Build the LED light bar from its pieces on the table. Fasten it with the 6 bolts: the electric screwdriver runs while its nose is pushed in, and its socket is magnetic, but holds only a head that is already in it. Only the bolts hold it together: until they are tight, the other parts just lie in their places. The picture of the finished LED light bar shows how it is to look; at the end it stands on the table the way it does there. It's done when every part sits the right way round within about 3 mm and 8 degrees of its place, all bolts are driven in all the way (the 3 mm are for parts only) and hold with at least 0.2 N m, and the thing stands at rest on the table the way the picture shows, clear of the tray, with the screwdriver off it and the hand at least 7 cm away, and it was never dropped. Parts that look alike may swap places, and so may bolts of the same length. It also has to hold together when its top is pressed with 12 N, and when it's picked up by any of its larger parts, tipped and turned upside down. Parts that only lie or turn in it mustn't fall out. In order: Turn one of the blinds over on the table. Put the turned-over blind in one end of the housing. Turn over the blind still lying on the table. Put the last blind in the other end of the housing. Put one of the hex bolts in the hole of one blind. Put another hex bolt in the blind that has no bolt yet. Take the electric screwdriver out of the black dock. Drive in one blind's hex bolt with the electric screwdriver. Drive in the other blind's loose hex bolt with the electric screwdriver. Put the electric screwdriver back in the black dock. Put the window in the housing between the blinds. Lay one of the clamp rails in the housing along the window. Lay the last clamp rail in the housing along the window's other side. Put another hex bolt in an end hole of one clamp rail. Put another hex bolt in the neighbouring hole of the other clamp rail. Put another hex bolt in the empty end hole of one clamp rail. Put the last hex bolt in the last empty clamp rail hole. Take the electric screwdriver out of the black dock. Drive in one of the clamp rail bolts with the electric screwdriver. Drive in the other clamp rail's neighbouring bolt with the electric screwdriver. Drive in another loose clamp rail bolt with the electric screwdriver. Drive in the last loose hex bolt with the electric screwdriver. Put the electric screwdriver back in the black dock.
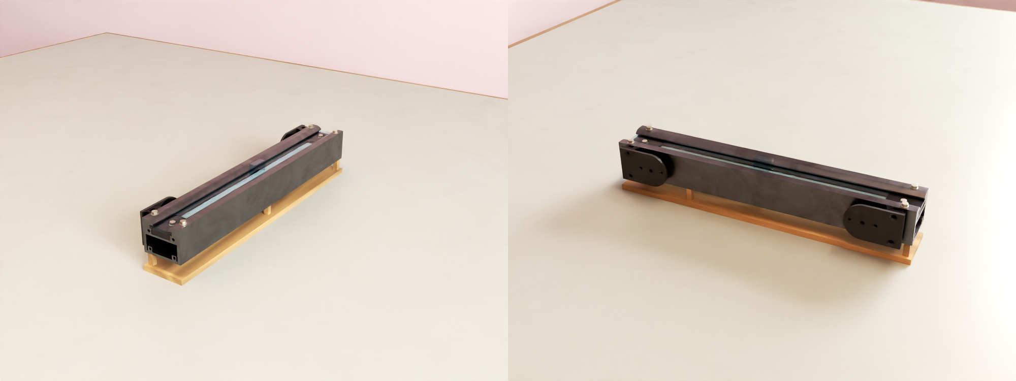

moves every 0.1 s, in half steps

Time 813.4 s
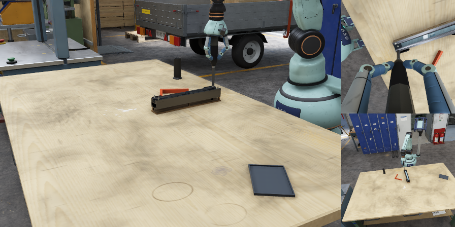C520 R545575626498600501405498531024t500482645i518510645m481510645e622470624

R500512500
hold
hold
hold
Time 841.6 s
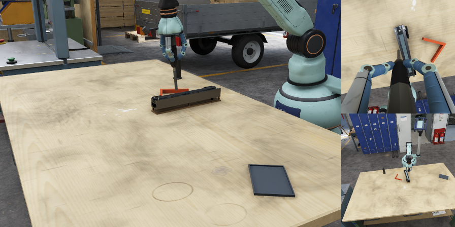C520 R501567586509599505530493595024t500483645i520509646m483510645e578495610

R450504465496540515500
R462508473495536513500
R478510484494528511500
R488508492497518508500
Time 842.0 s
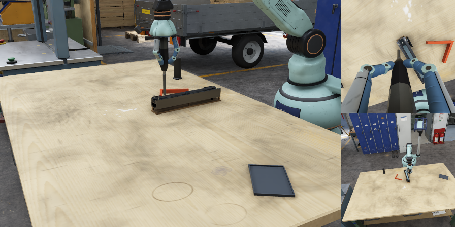C520 R493569581501600500553499585024t500483645i520509646m483510645e574500608

R495502498497508503500i464481472
hold
hold
hold
hold
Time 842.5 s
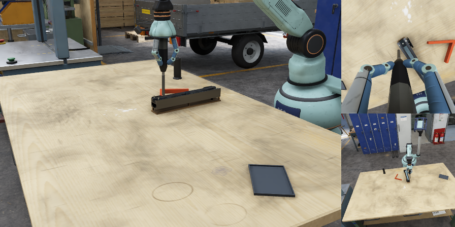C520 R493570580501600499554500584024t500483645i520509646m483510645e574500608

hold
hold
hold
hold
hold
hold
Rm533483475
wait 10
R496500502
